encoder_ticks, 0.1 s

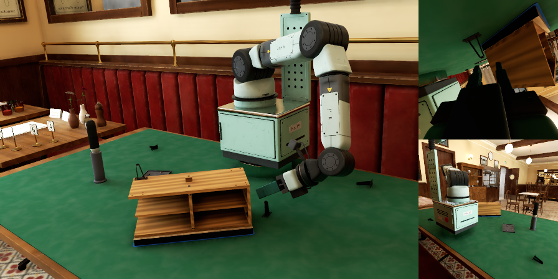R joints -70 70 -15 90 -26 71 -11, 299 213 76, 20 -85 -48, 97 11 20, 32. Camera 1178 846 573, -69 -66 -30, -67 74 -8
1251,2850,1881,3078,1755,2850,1928,32

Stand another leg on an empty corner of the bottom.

1265,2784,1869,3147,1799,2736,2024,32
